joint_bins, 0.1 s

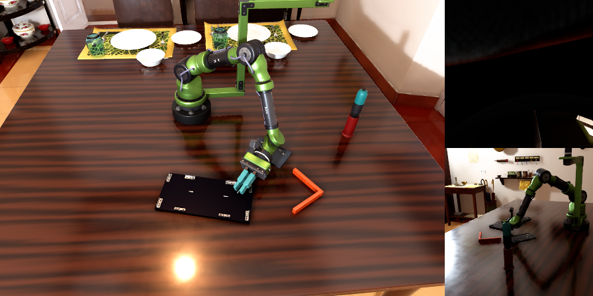R joints -53 56 -12 100 -98 75 -49, 460 155 28, 69 -64 -33, 68 73 0, 13. Camera 1111 41 865, -71 6 -70, 9 100 0

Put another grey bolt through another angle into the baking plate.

128 128 128 128 128 128 128 36
